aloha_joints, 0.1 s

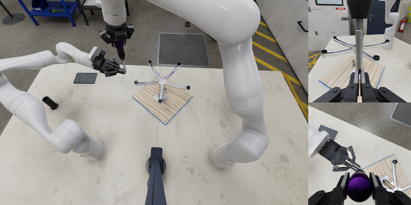R joints 45 37 -34 45 35 86 137, 445 188 1164, 33 17 -93, 43 -90 -2, 36. L joints -61 81 -77 100 0 61 100, 448 213 978, -16 -96 -21, -99 17 0, 2. Camera -93 4 1570, 51 3 -86, 6 -100 0
[-1.056, 1.420, -1.340, 1.738, -0.008, 1.057, 1.739, 0.02, 0.793, 0.652, -0.599, 0.785, 0.609, 1.495, 2.386, 0.42]

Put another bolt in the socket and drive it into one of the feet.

[-1.058, 1.421, -1.341, 1.740, -0.010, 1.058, 1.739, 0.00, 0.794, 0.654, -0.599, 0.784, 0.609, 1.497, 2.386, 0.31]
